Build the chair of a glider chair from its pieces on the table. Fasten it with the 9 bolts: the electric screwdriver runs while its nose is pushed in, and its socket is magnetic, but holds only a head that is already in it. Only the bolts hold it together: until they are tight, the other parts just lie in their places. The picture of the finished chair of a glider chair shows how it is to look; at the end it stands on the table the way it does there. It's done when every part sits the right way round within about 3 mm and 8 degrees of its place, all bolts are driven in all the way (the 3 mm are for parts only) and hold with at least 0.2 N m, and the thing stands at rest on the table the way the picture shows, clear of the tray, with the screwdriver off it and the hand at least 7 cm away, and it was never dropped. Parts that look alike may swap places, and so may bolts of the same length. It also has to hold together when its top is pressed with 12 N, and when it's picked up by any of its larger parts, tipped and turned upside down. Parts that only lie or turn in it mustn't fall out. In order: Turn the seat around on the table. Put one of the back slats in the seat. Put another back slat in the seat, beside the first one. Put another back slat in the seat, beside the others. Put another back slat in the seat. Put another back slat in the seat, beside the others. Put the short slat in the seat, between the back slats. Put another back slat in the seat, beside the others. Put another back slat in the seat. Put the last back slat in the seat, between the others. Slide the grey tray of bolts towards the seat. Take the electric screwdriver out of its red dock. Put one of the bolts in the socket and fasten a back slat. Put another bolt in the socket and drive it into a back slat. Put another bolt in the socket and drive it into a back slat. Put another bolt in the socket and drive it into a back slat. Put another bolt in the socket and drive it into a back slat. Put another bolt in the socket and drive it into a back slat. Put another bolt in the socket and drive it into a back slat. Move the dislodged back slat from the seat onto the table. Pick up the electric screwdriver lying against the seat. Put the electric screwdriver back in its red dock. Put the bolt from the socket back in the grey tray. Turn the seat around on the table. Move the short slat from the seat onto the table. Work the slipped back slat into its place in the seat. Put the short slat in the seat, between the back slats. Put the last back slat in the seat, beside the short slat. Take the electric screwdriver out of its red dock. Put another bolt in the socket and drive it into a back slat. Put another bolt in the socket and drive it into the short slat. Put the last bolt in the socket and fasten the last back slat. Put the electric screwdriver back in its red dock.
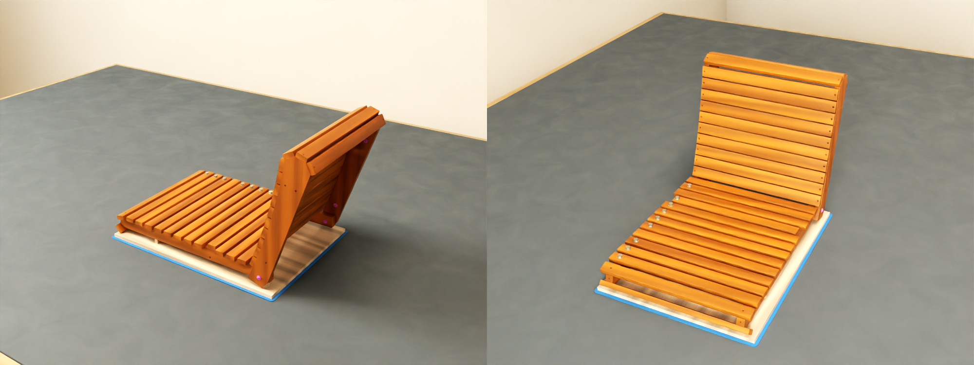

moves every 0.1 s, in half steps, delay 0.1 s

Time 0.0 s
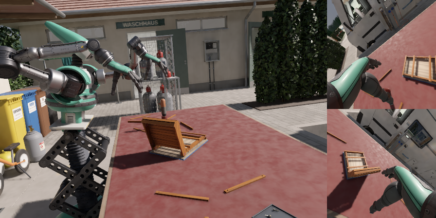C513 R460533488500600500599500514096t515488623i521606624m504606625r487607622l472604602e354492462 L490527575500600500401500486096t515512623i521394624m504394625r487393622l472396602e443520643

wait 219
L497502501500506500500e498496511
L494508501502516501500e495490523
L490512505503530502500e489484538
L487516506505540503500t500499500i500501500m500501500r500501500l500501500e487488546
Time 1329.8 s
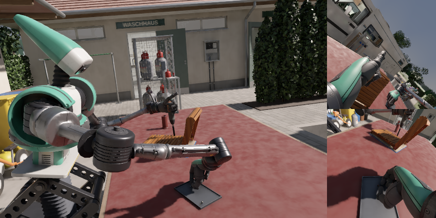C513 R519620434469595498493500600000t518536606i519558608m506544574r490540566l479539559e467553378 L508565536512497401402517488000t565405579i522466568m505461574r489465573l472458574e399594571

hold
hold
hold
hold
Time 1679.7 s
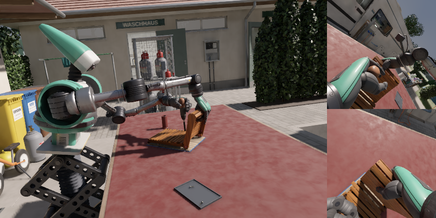C513 R543586540461589523586544475000t519540624i520554625m505546624r489546619l473584610e469533487 L525568554504508400400495496020t515473625i521438626m504438625r488437621l472432609e419589616

hold
hold
Ri499473485
hold
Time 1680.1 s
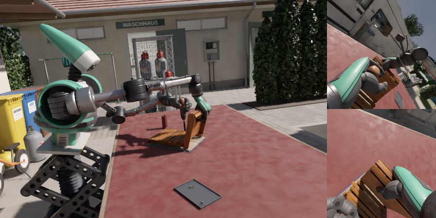C513 R543586540461589523586544475000t519540624i520554625m505546624r489546619l473584610e469533487 L525568554504508400400495496020t515473625i521438626m504438625r488437621l472432609e419589616

hold
hold
hold
hold
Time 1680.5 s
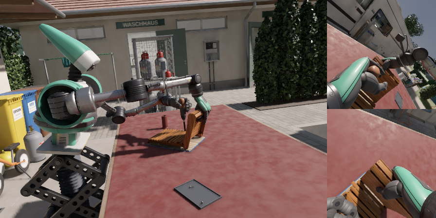C513 R543586540461589523586544475000t519540624i521554625m505546624r489546619l473584610e469533487 L525568554504508400400495496020t514473625i521438626m504438625r488437621l472432609e419589616

hold
Lt501498500i500497500m500498500r500498500l500501500
L500498493t501501500i500495500m500495500r500495500l500498500
L504498491
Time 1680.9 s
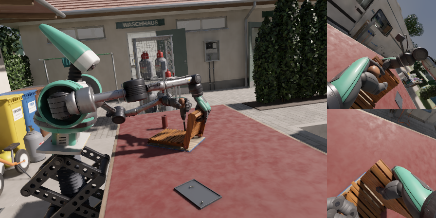C513 R543586540461589523586544475000t519540624i521554625m505546624r489546619l473584610e469533487 L525568554504508400400495496021t514473625i521438626m504437625r488437621l472432609e419589616

L506498487l500499500
L509498487
L506498487502504504500
hold
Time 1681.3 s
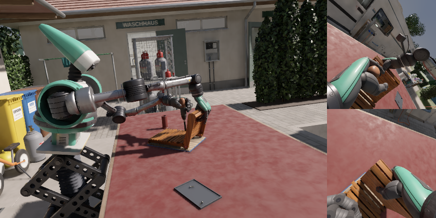C513 R543586540461589523586544474000t519540624i521554625m505546624r489546619l473584610e469533487 L526568554504508400400494495028t515476625i521433626m504433625r488432621l473430609e420588616

Rt503541474i498476487 Lt500497500
hold
Rt503541475
Ri498478489
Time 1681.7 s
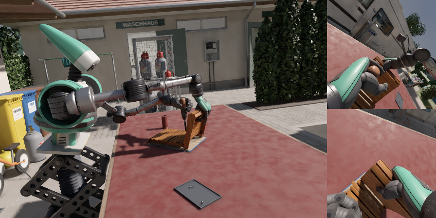C513 R543586540461589524586544474000t521540624i521552624m505546624r489546619l473584610e469533487 L526568554504509400400493495029t515477625i521433626m504433625r488432621l473429609e420588616

Rt501542474m501491494
hold
Ri498475487
hold
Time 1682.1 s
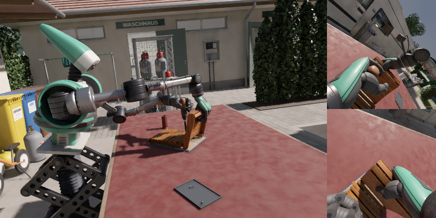C513 R543586540461589524586544474000t520540624i521554625m503546624r488545619l473584610e469533486 L526568553504509400400494495030t515477625i521433626m504433625r488432621l472428609e420588615

hold
Rt502540475
hold
Rt502540475i498474486m502490494
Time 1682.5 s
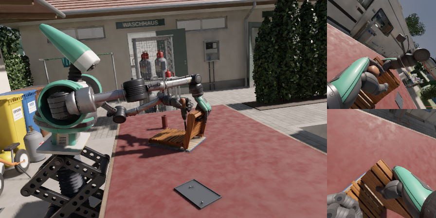C513 R543586540461589524586544475000t520541624i521554625m503546624r488545619l473584610e469533486 L526568553504509400400494495030t515477625i521433626m504433625r488432621l472428609e420588615

hold
Rr500499500 L499498490
Ri498473486 L503498488
L505498484
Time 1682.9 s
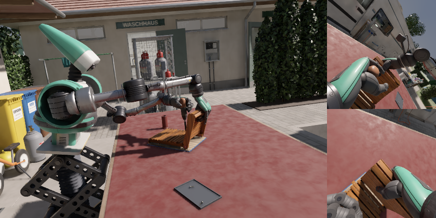C513 R543586540461589524586544474000t520541624i521554625m505546624r488546619l473584610e469533487 L526568553504509400400494495030t515477625i521433626m504433625r488432621l472428609e420588615

L507498483
Ri498475488 L507498483501504506500
Rr500499500
Ri498475487
